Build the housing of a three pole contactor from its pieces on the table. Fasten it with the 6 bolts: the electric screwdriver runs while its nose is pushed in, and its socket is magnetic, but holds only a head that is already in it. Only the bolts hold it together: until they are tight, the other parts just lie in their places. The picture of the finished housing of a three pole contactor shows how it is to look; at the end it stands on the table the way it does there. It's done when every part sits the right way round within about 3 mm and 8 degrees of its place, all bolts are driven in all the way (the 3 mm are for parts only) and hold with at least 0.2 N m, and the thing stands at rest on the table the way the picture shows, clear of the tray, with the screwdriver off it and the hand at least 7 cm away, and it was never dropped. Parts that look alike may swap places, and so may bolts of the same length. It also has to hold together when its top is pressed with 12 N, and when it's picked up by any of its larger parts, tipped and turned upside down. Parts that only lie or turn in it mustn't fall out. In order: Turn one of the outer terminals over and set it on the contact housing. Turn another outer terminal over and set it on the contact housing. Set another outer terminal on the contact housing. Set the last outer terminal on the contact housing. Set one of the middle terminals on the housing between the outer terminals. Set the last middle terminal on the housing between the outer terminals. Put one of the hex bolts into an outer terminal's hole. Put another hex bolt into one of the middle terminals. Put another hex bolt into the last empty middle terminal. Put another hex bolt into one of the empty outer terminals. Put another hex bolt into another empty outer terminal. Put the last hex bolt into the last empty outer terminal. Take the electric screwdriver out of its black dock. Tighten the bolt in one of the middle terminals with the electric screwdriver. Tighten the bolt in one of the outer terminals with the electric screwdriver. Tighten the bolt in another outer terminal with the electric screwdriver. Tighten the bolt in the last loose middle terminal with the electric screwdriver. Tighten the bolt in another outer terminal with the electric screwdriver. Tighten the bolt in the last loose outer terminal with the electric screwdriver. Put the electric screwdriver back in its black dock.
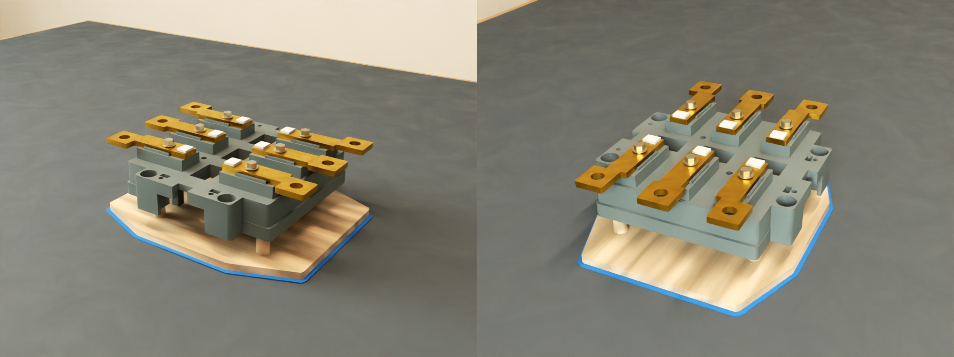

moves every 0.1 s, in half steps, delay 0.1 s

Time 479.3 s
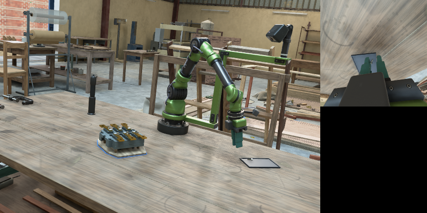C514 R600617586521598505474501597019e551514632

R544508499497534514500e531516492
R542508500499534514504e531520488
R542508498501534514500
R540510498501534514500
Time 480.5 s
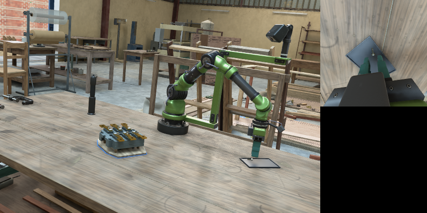C514 R620625585500600499526501597023e563528621

hold
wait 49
R500508500
R500518500500502500500e499510488
R498524500
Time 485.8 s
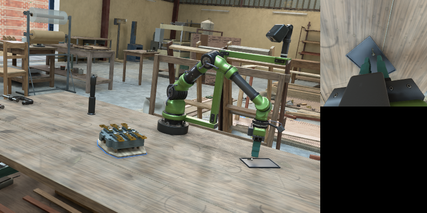C514 R620626585500600499526501597020e563529621

R498524500e497514486
R500522502
R500516502e497510488
R500508502
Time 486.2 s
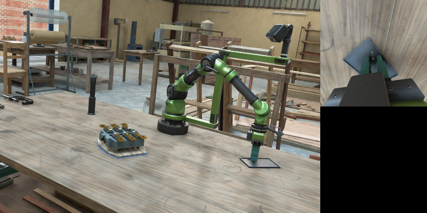C514 R619631585500600499527501596020e562532617

R500502500
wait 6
R500500500500500500480
hold
hold
hold
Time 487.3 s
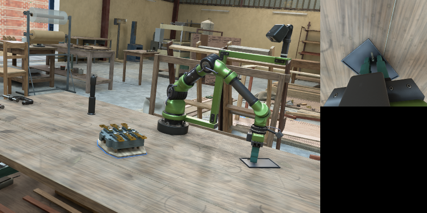C514 R619632585500600499527501596020e562532617

hold
hold
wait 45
R500490500
R500478498e484496495
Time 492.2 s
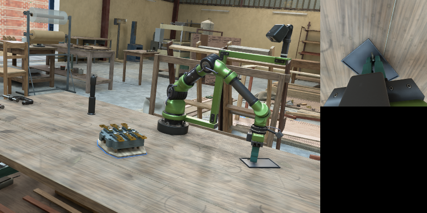C514 R619632585500600499527501596011e562532617

R488460495498500498500
R470442492498502494500
R451438487497506486500
R433444482497508482500
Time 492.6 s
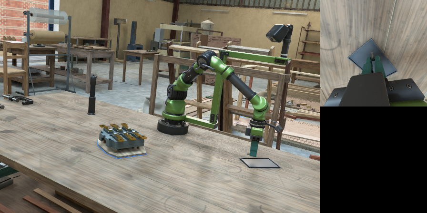C514 R616623584503600498527501596011e556527619

R423448480495508480500
R419446477493508478500
R419446475493508478500
R419448473493508480500
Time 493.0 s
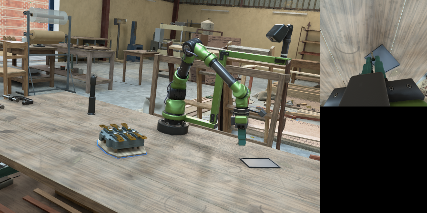C514 R600611580518598493533501594011e538516627

R415452475493508480500
R411456479493508478500
R409460481491508477500
R405464482491508479500
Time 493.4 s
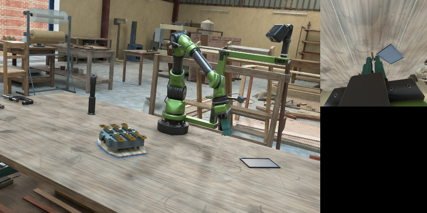C514 R581600575534593486539500592011e523509638

R403468484491508479500e443494547
R401470482491508477500
R399476486489510477500
R398484492489510479500
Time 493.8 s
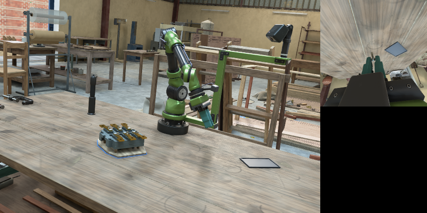C514 R557592570549584476545499589011e508508651

R398490494489508479500e426522534
R396492494489508479500
R396494494489508481500
R398494496489508481500
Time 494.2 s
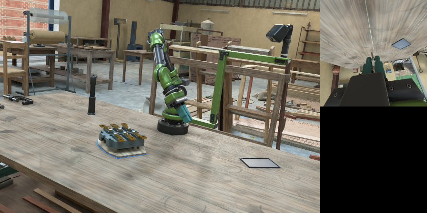C514 R538590569558574466551499586011e496512657

R400496502489508479500
R399500510487510479500
R403506522487510479500e458532540
R410512535485510479500e476520535
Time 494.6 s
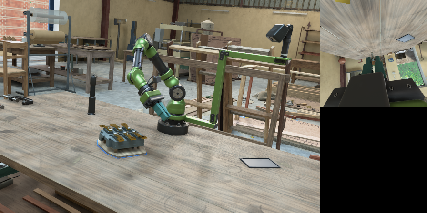C514 R515589570566561456556499583011e481520665

R415516547485510479500e486512531
R421518558485508479500e495504522
R428518566485508481500e503498510
R436518574485508481500e504496506
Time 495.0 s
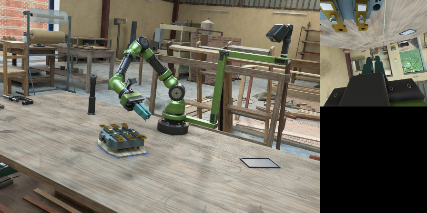C514 R496592580571544445562498579011e477523672

R439518579487508483500e496504506
R441518579487508483500e488514507
R448526569487506485500e476524505
R459538554489504487500e468534498
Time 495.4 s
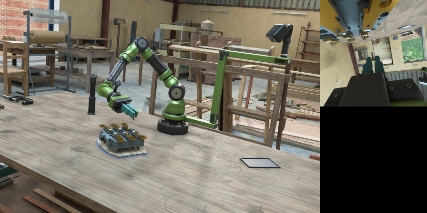C514 R480597599572526435567498574011e475526674

R476540531494502492500e473532488
R491534512e483520479
R500522502
hold
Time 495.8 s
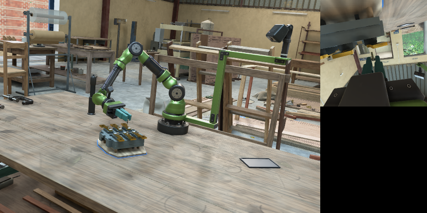C514 R476605605572520433568497573011e471531672

hold
R500500500
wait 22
R500502500e500500492
R500506498
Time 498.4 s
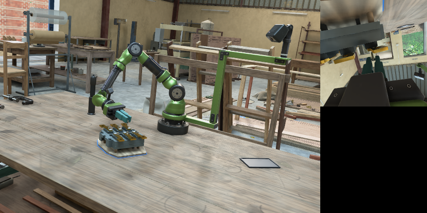C514 R476605605572520434568497573011e471531671

R500506496e499502484
R500508496
R500506498e501500484
R500506498
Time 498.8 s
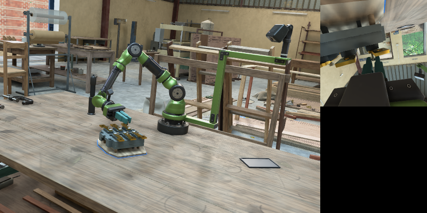C514 R476606604572520434568497573011e470531669

Re503498486
R500502500
hold
R500502500
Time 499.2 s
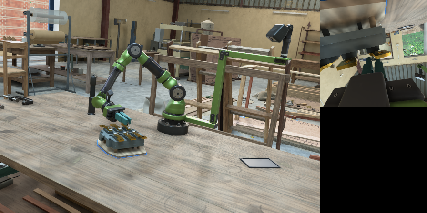C514 R476607604572520434568497573011e471531666

hold
R500502500
hold
R500502500
R500506500
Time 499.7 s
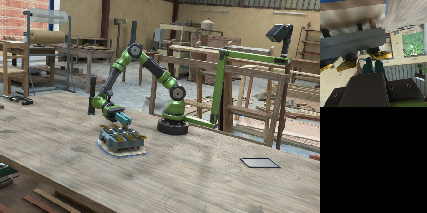C514 R476608604572520434568497573011e471531666

R500510502
R500510502
hold
hold
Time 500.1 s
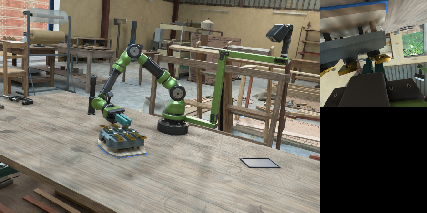C514 R476609604572520434568497573011e470533666

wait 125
R500500500500500500515
R500500500500500500507
hold
hold
hold
hold
hold
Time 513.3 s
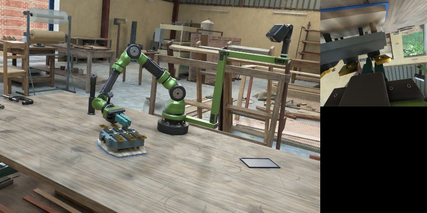C514 R476609604572520434568497573018e470533666

hold
hold
R500488500
R500474502
R493462514504496504505
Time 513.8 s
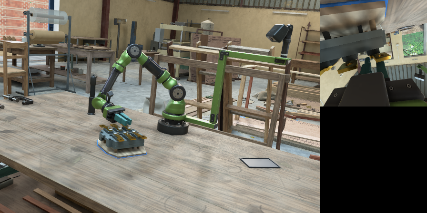C514 R476608605572520434568497573018e470532666

R486452529509492511500e540456496
R475452549515488517500
R466462564519484523507e540462496
R462468572519482525500
